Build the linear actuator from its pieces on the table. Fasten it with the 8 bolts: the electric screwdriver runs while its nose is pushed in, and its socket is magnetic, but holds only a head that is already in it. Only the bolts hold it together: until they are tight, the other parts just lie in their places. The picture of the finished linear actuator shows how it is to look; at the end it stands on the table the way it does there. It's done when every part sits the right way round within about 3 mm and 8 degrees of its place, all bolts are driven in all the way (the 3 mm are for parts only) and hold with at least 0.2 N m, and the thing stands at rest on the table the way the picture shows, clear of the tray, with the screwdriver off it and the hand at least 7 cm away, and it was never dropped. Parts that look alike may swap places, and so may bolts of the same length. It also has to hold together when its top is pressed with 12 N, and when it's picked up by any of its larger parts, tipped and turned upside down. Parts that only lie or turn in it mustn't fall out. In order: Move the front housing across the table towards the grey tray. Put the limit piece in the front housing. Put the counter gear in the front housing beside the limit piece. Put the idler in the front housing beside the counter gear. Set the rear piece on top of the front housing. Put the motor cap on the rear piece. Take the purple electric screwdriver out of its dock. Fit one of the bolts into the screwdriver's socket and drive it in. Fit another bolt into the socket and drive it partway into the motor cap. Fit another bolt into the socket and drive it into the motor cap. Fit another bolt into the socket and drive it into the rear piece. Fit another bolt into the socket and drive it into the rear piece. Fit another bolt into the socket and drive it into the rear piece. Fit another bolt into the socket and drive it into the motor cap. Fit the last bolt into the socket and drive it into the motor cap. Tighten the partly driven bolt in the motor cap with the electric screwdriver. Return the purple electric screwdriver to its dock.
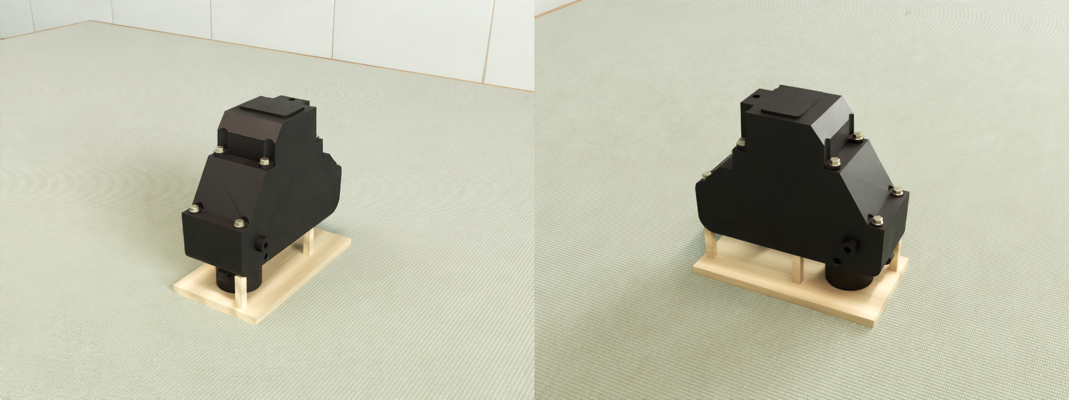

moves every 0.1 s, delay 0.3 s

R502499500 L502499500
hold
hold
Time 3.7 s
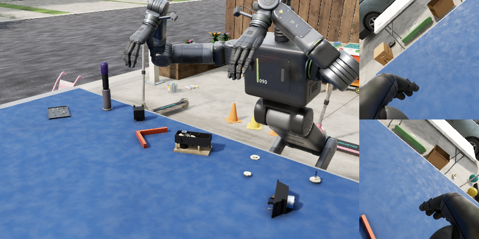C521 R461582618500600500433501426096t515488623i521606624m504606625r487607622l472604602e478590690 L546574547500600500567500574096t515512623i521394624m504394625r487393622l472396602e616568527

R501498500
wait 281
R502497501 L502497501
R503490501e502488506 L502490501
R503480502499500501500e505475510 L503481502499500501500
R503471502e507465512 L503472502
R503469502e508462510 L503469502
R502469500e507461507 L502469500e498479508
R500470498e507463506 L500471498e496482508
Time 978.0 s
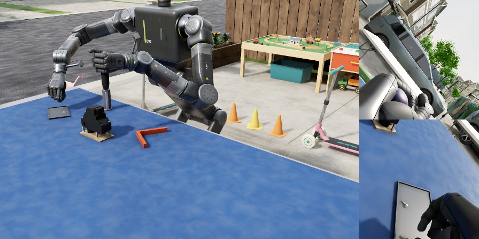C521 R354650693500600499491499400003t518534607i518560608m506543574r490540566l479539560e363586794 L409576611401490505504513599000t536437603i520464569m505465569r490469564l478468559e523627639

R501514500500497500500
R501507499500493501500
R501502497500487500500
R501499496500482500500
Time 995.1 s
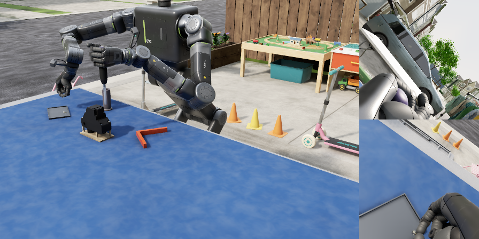C521 R360643688509597478425521563000t518540606i519553607m507544569r490541561l479540556e357582758 L406570614401490506505513599000t535437603i520464569m506465569r491469564l478468559e519624636

R504493497490491497500 L491493515500503500500
R504493497489491497500 L490494514500503499500
R503494497489492497500 L490493514500503499500e488497498
R503495498490492497500 L491493514500503500500
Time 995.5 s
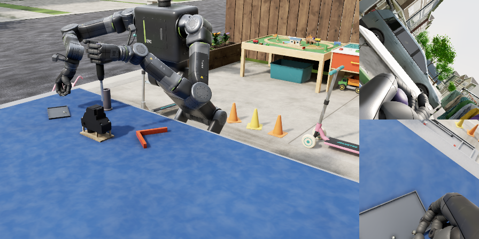C521 R361641686516592464420534549000t518540606i519553607m507544569r490541561l479540556e356581766 L403568619401490511509514599000t535437603i520464569m506465569r491469564l478468559e515624636

R503494497490492497500 L491493515500503500500e489497499
R504494497490492497500 L491494514500503499500
R504495497490492497500 L491494514
R504495497490492497500 L491495514500503499500
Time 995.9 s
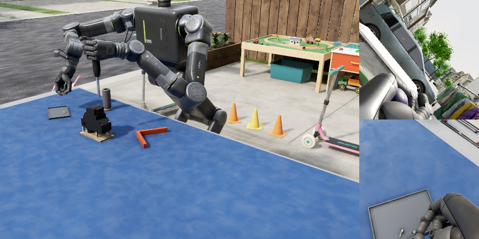C521 R362639684525585454416543534000t518540606i519553607m507544569r490541561l479540556e357580774 L398566624402490514513513598000t535437603i520464569m506465569r491469564l478468559e510623636

R504494497489493497500 L492494514500503500500
R503494497490493497500 L493493513499503500500e490497498
R503494497490493497500 L493493514499503499500r498490490
R503495496490492498500 L492494513500503499500
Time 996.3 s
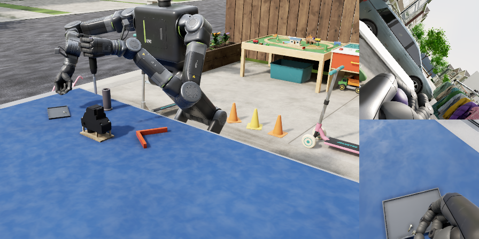C521 R364637682534577446415550518000t518540606i519553607m507544569r490541561l479540556e358580781 L394564630402491518517513598000t535437603i520464569m506465569r491469564l478468559e505623637

R503495496490493498500 L492494512
R503495496491493498500 L492495512500502500500e489497501
R503495497492493497500 L493495512500502500500r499490490
R504496497492493497500 L493495511500503499500
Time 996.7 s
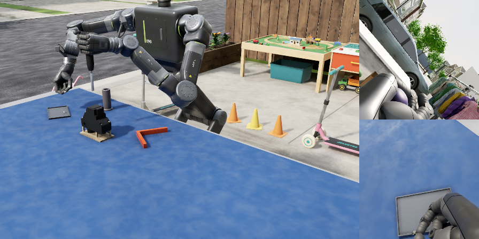C521 R365635681542568440416555503000t518540606i519553607m507544569r490541561l479540556e359579787 L391562636403491522521513597000t535437603i520464569m505465569r490469564l478468559e501622637

R504496496492494498500 L494494510500503499500i502491486
R503496497492494498500 L494494510
R503496497492494498500 L494494511499502500500
R503497497492494498500 L494494510499502500500
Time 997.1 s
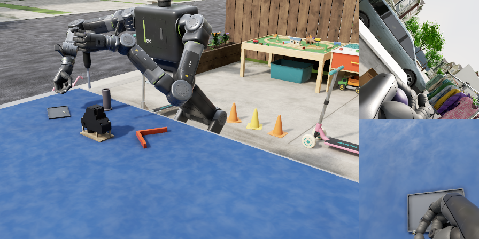C521 R366633679551559437419557488000t518540606i519553607m507544569r490541561l479540556e360579790 L387561641404490525524513596000t535437603i520464569m505465569r491469564l478468559e496621638

R503497497493495498500 L494494509500502499500r500490490e492495499
R503496497493495498500 L495495509500502499500l501493490
R503495497493495498500 L495494510500502500500
R503496497493494498500 L495495510500502500500
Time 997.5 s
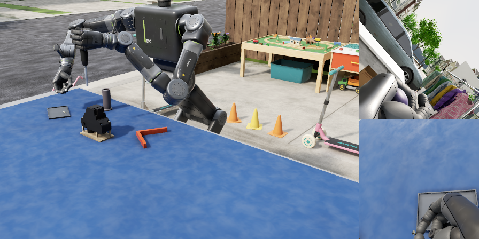C521 R367632678558550436422557475000t518540606i519553607m507544569r490541561l479540556e361579792 L384559645404490528526514595000t536437603i520464569m505465569r491469564l478468559e492620638

R503496497493494498500 L494494510500502500500e491496499
R503497497493495498500 L494495509500502499500
R503496497493495498500 L495495508499502499500
R503496497493495498500 L496495508499502499500i501490486
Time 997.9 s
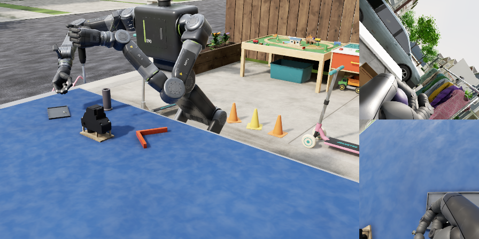C521 R368630676564542436426556464000t518540606i519553607m507544569r490541561l479540556e361579793 L381557649405490530529513595000t536437603i520464569m506465569r491469564l478468559e489619640

R503496497493495498500 L496496509500502500500r499490490
R504496497493495498500 L495496510500502500500
R503496496493495498500 L494495510500502499500
R503496496493494499500 L494494509500502499500
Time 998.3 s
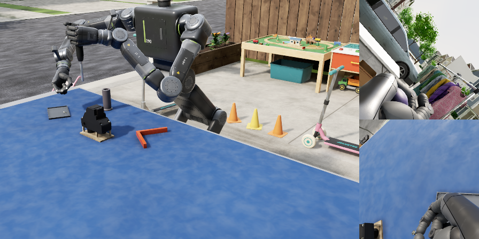C521 R369629675569534437430554453000t518540606i519553607m507544569r490541561l479540556e361580793 L378556652406490533532513594000t536437603i520464569m506465569r491469564l478468559e486618639

R504496497493494499500 L495494509l500493491
R504496497493494498500 L496495509499502500500e492496500
R504496497493495498500e502511497 L496494510499502500500
R504496496493495498500 L495494510500502499500
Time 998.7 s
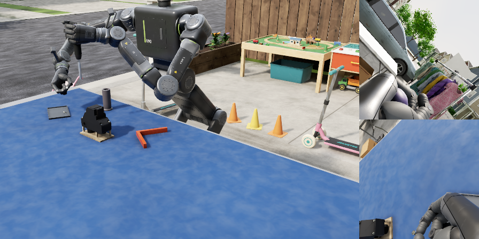C521 R370628674575527439436551443000t518540606i519553607m507544569r490541561l479540556e362584792 L376555656407490536534513593000t535437603i520464569m506465569r491469564l478468559e482617641

R504495496493495498500 L495494510500502499500
R504496496493494498500 L494495510500502499500
R503496497492494498500 L494495510500502500500e493495502
R503496496492494498500 L494495510500502500500
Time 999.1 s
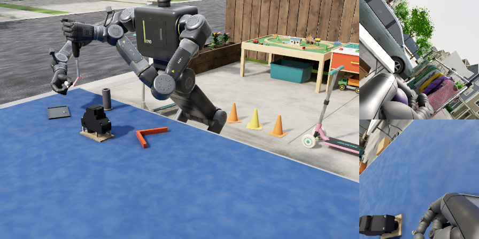C521 R371626673580519443441547434000t518540606i519553607m507544569r490541561l479540556e363589791 L373553660408490538537513592000t535437603i520464569m506465569r491469564l478468559e479616642

R503496496492494498500 L495496509499502500500l500493490
R504496495492494498500 L495496510499502499500r498490490
R504496495492494498500 L494494510500502499500
R504496495492494497500t499501499 L495494510500502500500
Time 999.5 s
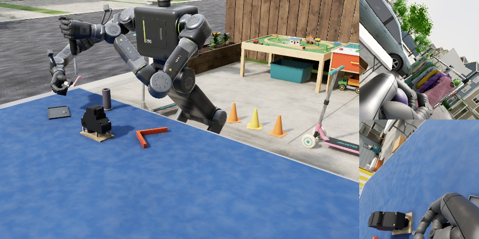C521 R372625671585511448448541425000t518540606i519553607m507544569r490541561l479540556e365595789 L370552664409490540539513591000t535437603i520464569m506465569r491469564l478468559e476614643

R504496495491493497500 L495496509500502500500
R504495495491493498500e508521484 L496498508
R504495494491493498500 L496498508499502499500e495496500
R504495494491493497500t500501500e510521480 L497500507r499490491e497495497
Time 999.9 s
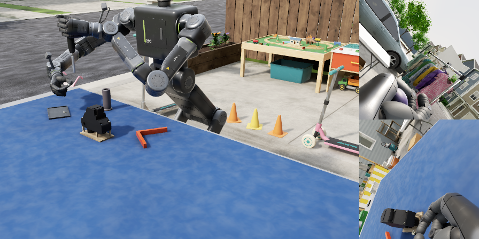C521 R373624670589503454456534417000t518540606i519553607m507544569r490541561l479540556e367601785 L367551668410490543542513590000t535437603i520464569m505465569r490469564l478468559e473613645

R504495494490492497500 L498501505m500491491e499495495
R505496495490492497500e511520476 L499504503500501500500r500490490e501496494
R505494494489492497500 L500504502e503496493
R506494494489491497500e511516471 L501505500
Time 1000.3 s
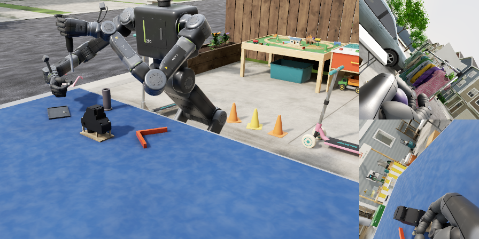C521 R374622668593495464466524409000t517540606i519553607m507544569r490541561l479540556e370609778 L365551671411490545544513589000t535437603i520464569m505465569r490469565l478468559e471612646

R506493493489491497500 L502505500
R509491493490492497500e509510472 L502505500
R512487493491493498500 L502503501
R512486495494495499500 L502502501
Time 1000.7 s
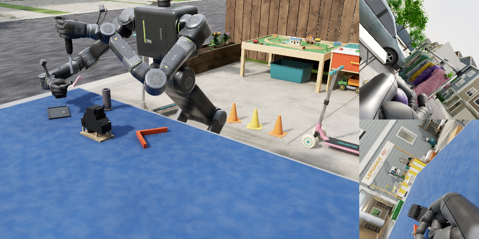C521 R375620666596486476478512403000t517540607i519553607m507544569r490541561l479540556e374615768 L364553672412490546544513589000t535437603i520464569m506465569r491469564l478468559e472611644

R511488498 L502502501
R507492500
R504496500 Lm500490492
L501499500
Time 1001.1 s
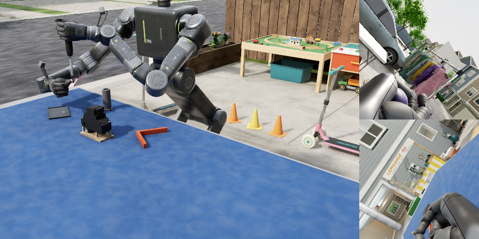C521 R379616663597481488487500401000t517540607i519553607m507544569r490541561l479540556e377618759 L364555672412490546545513589000t535437603i520464569m506465569r491469564l478468559e473613644

R501498500 Le500498497
R501499500
hold
hold
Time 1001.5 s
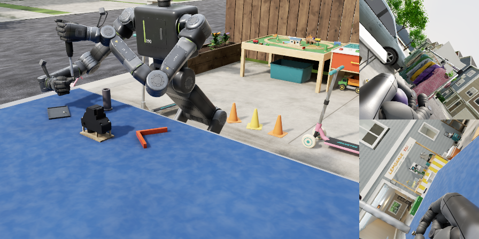C521 R381614663597481488488500401000t517540607i519553607m507544569r490541561l479540556e377618760 L364556672412490546545513589000t535437603i520464569m506465569r491469564l478468559e473613645

Rt501502499
hold
hold
Rt500501499 Lr499490490
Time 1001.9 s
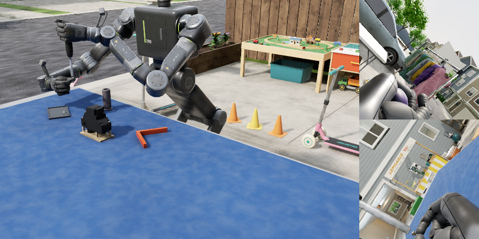C521 R381614663597481488488500401000t517540607i519553607m507544569r490541561l479540556e377618760 L364556672412490546545513589000t535437603i520464569m506465569r491469564l478468559e473613644

hold
hold
hold
Ri500499500 Li502490487
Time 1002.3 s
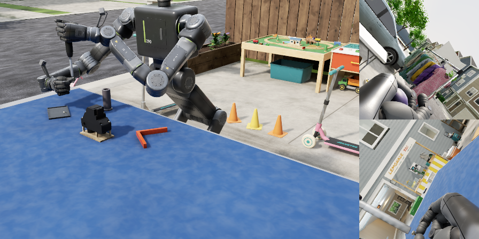C521 R381614663597481488488500401000t517540606i519553607m507544569r490541561l479540556e377618760 L364556672412490546545513589000t535437603i520464569m506465569r491469564l478468559e473613644

hold
hold
hold
hold
hold
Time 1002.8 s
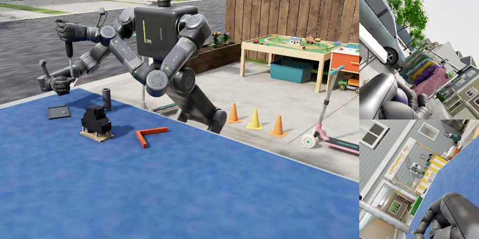C521 R381614663597481488488500401000t517540606i519553608m507544569r490541561l479540556e377618760 L364556672412490546545513589000t536437603i520464569m506465569r491469564l478468559e473613644

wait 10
Ri500498499 Ll501493489
hold
Li501491486
Lr498490490
hold
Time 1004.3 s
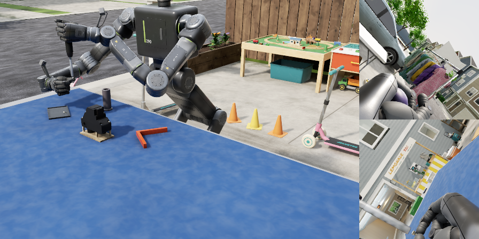C521 R381614663597481488488500401000t517540606i519553608m507544569r490541561l479540556e377618760 L364556672412490546545513589000t536437603i520464569m506465569r491469564l478468559e473613644

hold
Ll499491489
hold
hold
Lr499490491
hold
hold
Lr500490490
Lm499490492
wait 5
Ll500490490
Li501490487
Lm500491491
hold
hold
hold
Lm500490492
Li502490487
Lr499490491l499491489
hold
hold
hold
hold
Lm501491492l500491489
